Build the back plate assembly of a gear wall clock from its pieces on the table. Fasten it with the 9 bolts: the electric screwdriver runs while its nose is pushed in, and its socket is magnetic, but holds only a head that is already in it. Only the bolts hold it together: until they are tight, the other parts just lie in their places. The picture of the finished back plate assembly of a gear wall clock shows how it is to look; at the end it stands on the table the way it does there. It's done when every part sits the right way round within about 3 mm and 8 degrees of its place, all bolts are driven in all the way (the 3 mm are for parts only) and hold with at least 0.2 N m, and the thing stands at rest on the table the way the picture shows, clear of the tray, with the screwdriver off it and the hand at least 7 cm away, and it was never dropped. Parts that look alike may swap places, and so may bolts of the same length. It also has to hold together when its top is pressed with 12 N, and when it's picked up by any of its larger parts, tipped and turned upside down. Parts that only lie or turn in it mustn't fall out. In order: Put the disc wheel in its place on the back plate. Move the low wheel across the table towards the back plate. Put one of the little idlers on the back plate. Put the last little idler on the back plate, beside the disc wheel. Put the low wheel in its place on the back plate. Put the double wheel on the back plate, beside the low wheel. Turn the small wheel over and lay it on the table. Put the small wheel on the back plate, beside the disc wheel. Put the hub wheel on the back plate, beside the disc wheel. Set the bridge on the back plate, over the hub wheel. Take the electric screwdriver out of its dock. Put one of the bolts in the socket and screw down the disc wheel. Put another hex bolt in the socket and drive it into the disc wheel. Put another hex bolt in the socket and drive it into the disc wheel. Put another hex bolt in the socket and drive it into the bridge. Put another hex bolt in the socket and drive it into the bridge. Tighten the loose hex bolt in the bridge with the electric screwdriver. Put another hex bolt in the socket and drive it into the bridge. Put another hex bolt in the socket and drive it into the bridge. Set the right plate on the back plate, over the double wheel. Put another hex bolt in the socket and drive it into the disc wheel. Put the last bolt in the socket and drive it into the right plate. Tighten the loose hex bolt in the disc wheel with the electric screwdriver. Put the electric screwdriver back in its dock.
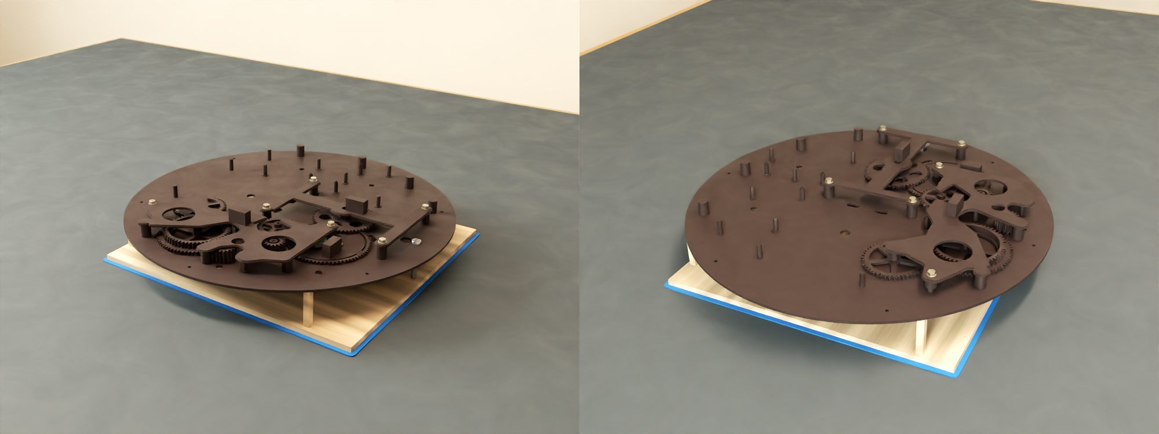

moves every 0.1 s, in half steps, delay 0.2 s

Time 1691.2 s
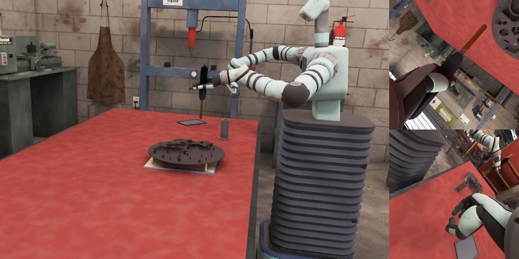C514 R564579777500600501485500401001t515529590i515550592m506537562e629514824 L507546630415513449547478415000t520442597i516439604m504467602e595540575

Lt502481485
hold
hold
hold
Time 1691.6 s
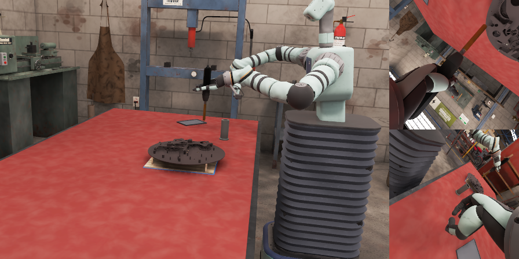C514 R564581777500600500484500401001t515529590i515550592m506537562e631514822 L507546629415513449547477415000t520442597i516439604m504467602e597540572

hold
hold
hold
hold
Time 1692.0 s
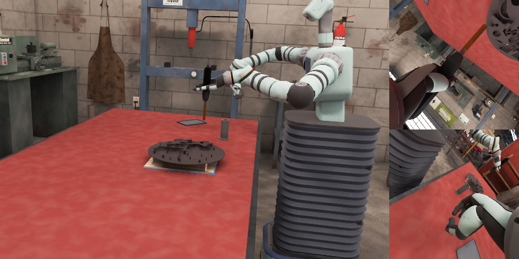C514 R565580776500600500485500401001t515529590i515550592m506537562e631514822 L508546628415513449547477415000t520442597i516439604m504467602e597540572

hold
hold
hold
hold
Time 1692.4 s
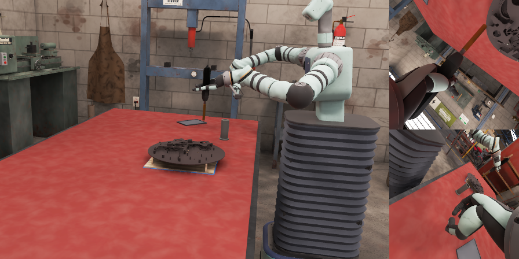C514 R565580776500600500485500401001t515529590i515550592m506537562e631514822 L508546629415513449547477415000t520442597i516439604m504467602e597540572

hold
hold
hold
hold
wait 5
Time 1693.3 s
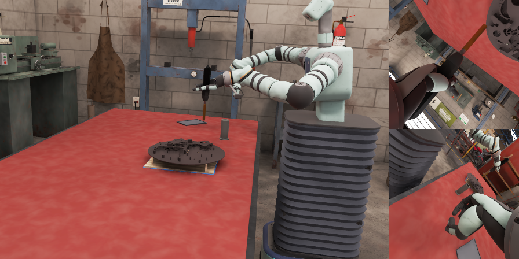C514 R565580776500600500485500401001t515529590i515550592m506537562e631514822 L508546629415513449547477415000t520442597i516439604m504467602e597540572

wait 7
L508496509
L516498526
L525498543
L530498562
L534500576i501512498
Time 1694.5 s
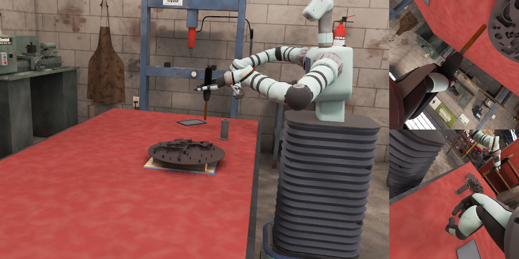C514 R565580776500600500485500401001t515529590i515550592m506537562e631514822 L511546634415513449547477415000t520442597i516439604m504467602e595543575

L536502583
L541506589
L545506594
L546504596
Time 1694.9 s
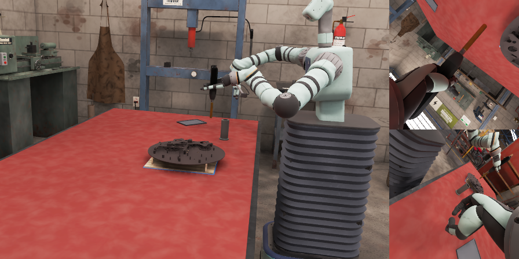C514 R565580776500600500485500401001t515529590i515550592m506537562e631514822 L518548652415513449547477415000t520442597i517439605m504467602e587555589

L545502592
L544500586
L544500582e488530591
L540500575
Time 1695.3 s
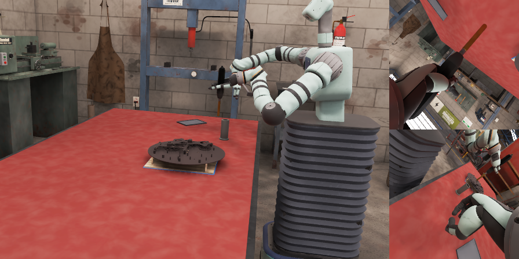C514 R565580776500600500485500401001t515529590i515550592m506537562e631514822 L528549673415513449547477415000t520442597i517439605m504467602e582566610

L532502564
L524504551
L518510540
L515516528
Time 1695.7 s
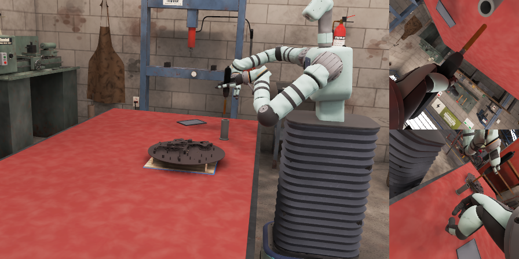C514 R565580776500600500485500401001t515529590i515550592m506537562e631514822 L535550688415513449548477415000t520442597i517439605m504467602e582570627

L506518513
L502514502
L502506498
hold
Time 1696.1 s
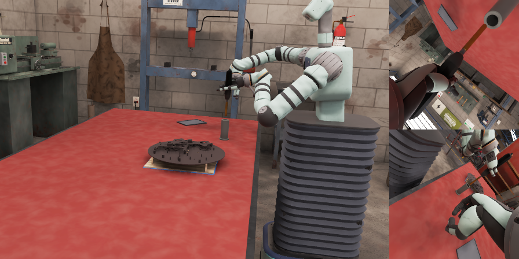C514 R565580776500600500485500401001t515529590i515550592m506537562e631514822 L536555692415513449548477415000t520442597i517439605m504467602e583572630

hold
hold
Lm500502499
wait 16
Li499512497
hold
hold
L501506494
L499520492
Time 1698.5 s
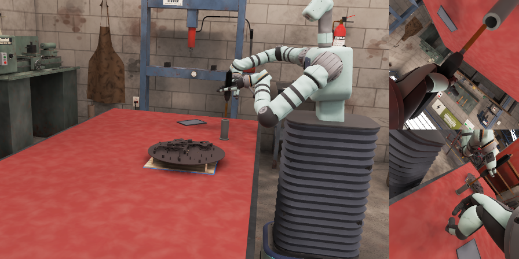C514 R565580776500600500485500401001t515529590i515550592m506537562e631514822 L536555692415513449547477415000t520442597i516439605m504467603e583572629

L499534494e501498480
L502544498500500498500
L504546497
L504548497
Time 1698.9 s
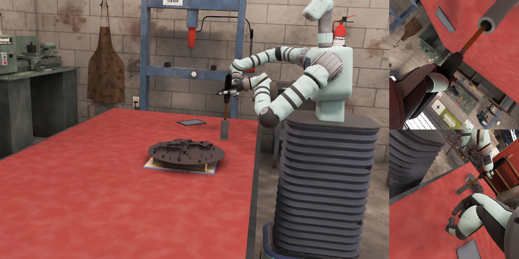C514 R565580776500600500485500401001t515529590i515550592m506537562e631514822 L535561691415513449547477415000t520442597i516439605m504467603e584572626

L502546500
L500540500
L500532500
L502526500e497496492
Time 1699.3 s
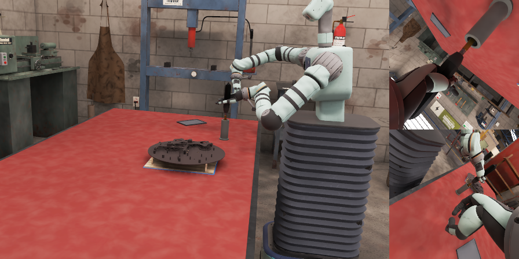C514 R565580776500600500485500401001t515529590i515550592m506537562e631514822 L536572692415513449547477415000t520442597i516439605m504467603e587574624

L502512498
hold
L502496498
hold
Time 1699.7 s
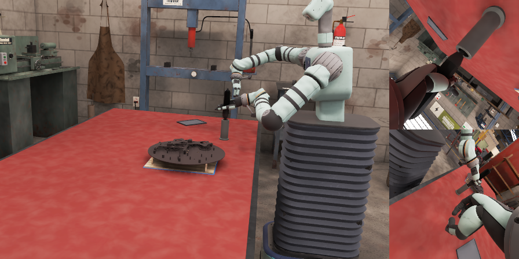C514 R565580776500600500485500401001t515529590i515550592m506537562e631514822 L535578692415513449547477415000t520442597i516439605m504467603e586574623

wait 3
Lt498486490i501512497m501507496
L504500497
L504502497
L502504498
L502504498m500504497
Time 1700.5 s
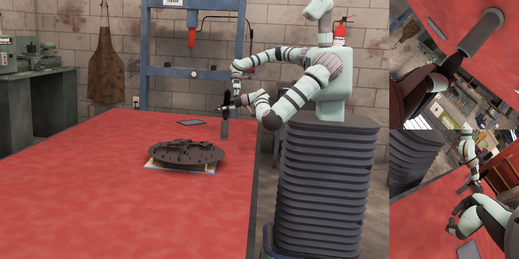C514 R565580776500600500485500401001t515529590i515550592m506537562e631514822 L536578692415513449547477415000t519443597i517439605m504469601e587574623

L502504498
L502504498
L502504498
L502504498
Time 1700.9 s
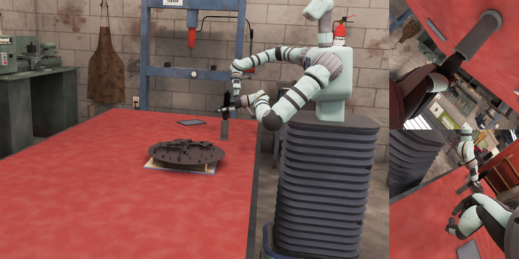C514 R565580776500600500485500401001t515529590i515550592m506537562e631514822 L535580692415513449547477415000t519443597i517440605m504470600e587574622

hold
hold
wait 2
Le546542511
hold
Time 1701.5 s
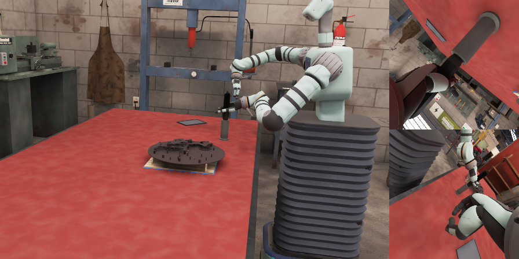C514 R565580776500600500485500401001t515529590i515550592m506537562e631514822 L535581692415513449547476415000t519443597i517440605m504470600e587574622

hold
L502496500500500502500t499490494i500507499m500502499
Lt500498499i500502500m500501500
Lt500501500i500499500m500499500
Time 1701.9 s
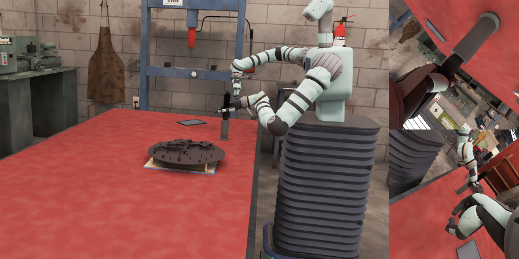C514 R565580776500600500485500401001t515529590i515550592m506537562e631514822 L536581692415513449547476415000t519443597i517440605m504470600e593579624

Li500498500m500499499
Lt499501499i500497500m500499500
Lt499502499i500497500m500498500
Lt498514501i500492500m500491501
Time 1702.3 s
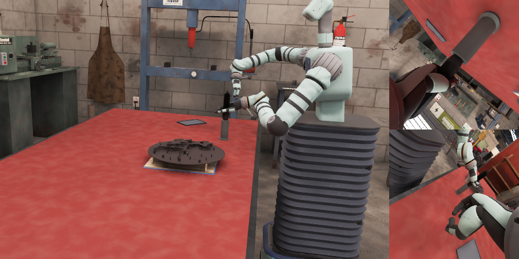C514 R565580776500600500485500401001t515529590i515550592m506537562e631514822 L535581692415513449547477415000t519446598i517438605m504467601e593579624

Lt496528504i500485500m500478503
Lt495534505i501482500m500470503
Lt496533505i500485501m500475503
Lt498527503i500491500m500480502
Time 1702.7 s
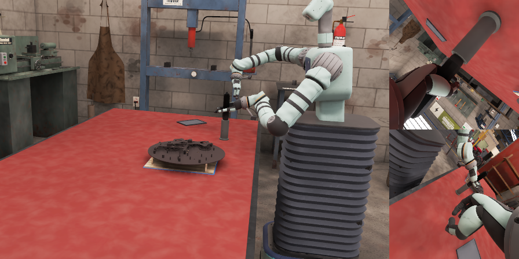C514 R565580776500600500485500401001t515529590i515550592m506537562e631514822 L536581692415513449547477415011t516463601i517426605m504453603e593579624

Lt499522502i500493499m499481501
Lt499520500m499480500
Lt500515498m500484499
Lt500509498
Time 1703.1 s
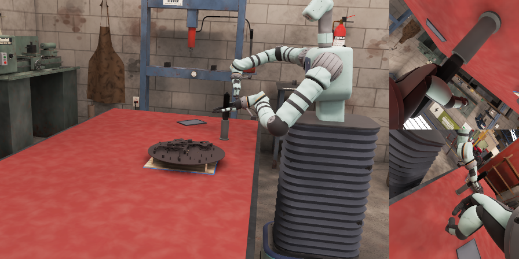C514 R565580776500600500485500401001t515529590i515550592m506537562e631514822 L535581692415513449547477415066t513497605i517412605m504424606e593579624

Lt500504499
Lm500499500
hold
L506496501
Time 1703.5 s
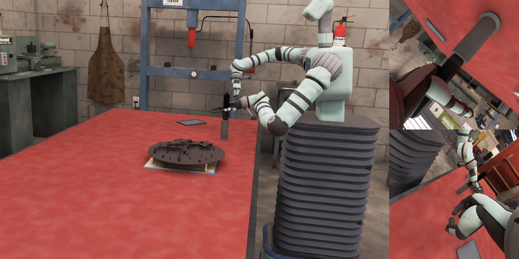C514 R565580776500600500485500401001t515529590i515550592m506537562e631514822 L535581692415513449547477415080t513509604i517411604m504412605e593579624

L520494509
L533490517
L544488523
L549488529
L549488529
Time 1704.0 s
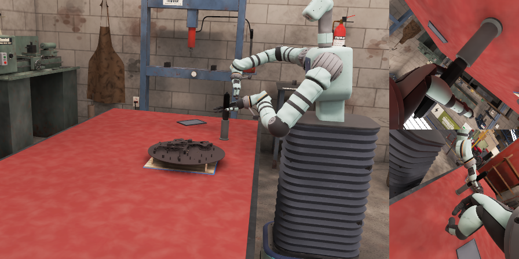C514 R565580776500600500485500401001t515529590i515550592m506537562e631514822 L540580695415513449547477415080t513509604i517411604m504412605e596582628

L545488525
L538490520
L530492513
L517494505
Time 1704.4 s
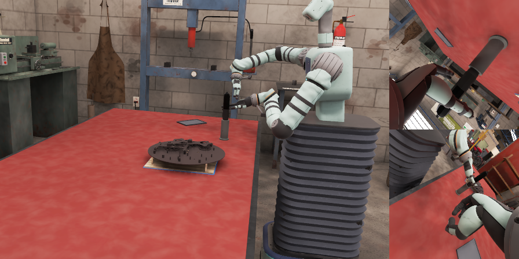C514 R565580776500600500485500401001t515529590i515550592m506537562e631514822 L551578701415513449547477415080t513509604i517411604m504412605e601585635

hold
hold
Li500501500
hold
Li500501500
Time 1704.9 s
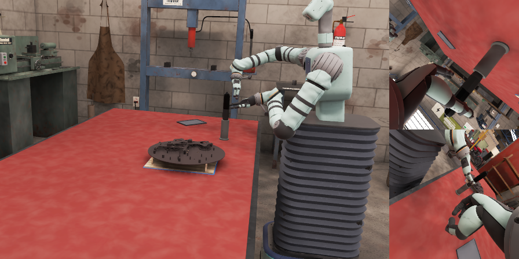C514 R565580776500600500485500401001t515529590i515550592m506537562e631514822 L553577703415513449547477415080t513509604i517411604m504412605e602586637

hold
hold
hold
hold
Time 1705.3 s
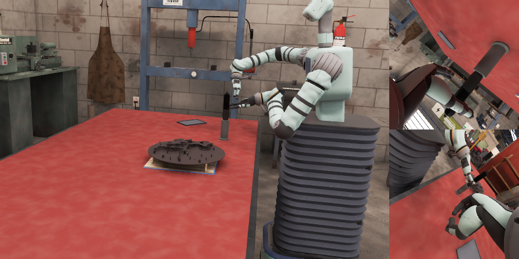C514 R565580776500600500485500401001t515529590i515550592m506537562e631514822 L553577703415513449547477415080t513509604i517412604m504412605e602586637

hold
hold
hold
hold
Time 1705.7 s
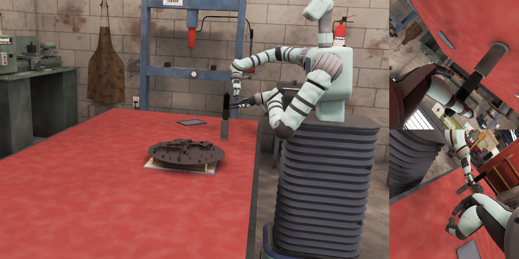C514 R565580776500600500485500401001t515529590i515550592m506537562e631514822 L553577703415513449547477415080t513509604i517412604m504412605e602586637

done
